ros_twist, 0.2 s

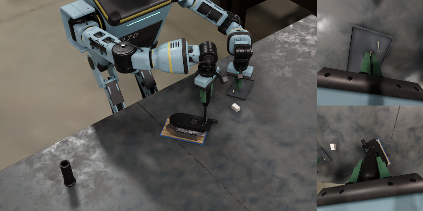R 605 -6 983, 1 0 -100, 34 -94 1, 35. L 476 308 775, 0 0 -100, -85 -53 0, 4. Base. Camera 1572 -868 2164, -61 40 -69, 58 81 -4

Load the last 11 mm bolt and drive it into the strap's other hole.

right_twist: {linear: {x: 0.000, y: 0.000, z: 0.000}, angular: {x: 0.00, y: 0.00, z: 0.00}}
right_gripper: {position: 0.000}
left_twist: {linear: {x: 0.006, y: -0.010, z: 0.000}, angular: {x: 0.00, y: 0.00, z: 0.00}}
left_gripper: {position: 0.007}
cmd_vel: {linear: {x: 0.000, y: 0.000}, angular: {z: 0.00}}
